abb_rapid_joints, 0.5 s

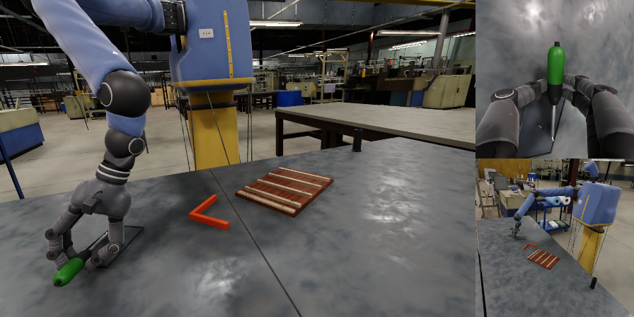R joints 85 35 -124 73 -66 -23 -126, 876 -508 47, 15 -48 -86, -23 -87 44, 23, tips 0 -23 176, 15 22 177, -15 23 177. Torso joints 843. Base. Camera 1343 -292 374, -91 27 -31, 30 95 -6
MoveAbsJ [84.6,35.2,-123.9,73.3,-65.7,-22.7,-125.8], vmax, fine, tool0;
g_MoveTo 22.8;
Set_thumb [0.0,-23.0,176.2];
Set_index [15.2,22.1,177.3];
Set_middle [-15.2,22.5,177.2];
Set_torso [842.6];
Set_base [0.0,0.0,0.0];

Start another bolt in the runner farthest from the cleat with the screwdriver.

MoveAbsJ [84.7,35.8,-123.7,75.5,-66.8,-23.4,-124.0], vmax, fine, tool0;
g_MoveTo 7.8;
Set_thumb [0.0,1.9,165.3];
Set_index [15.2,3.0,170.3];
Set_middle [-15.2,4.5,171.0];
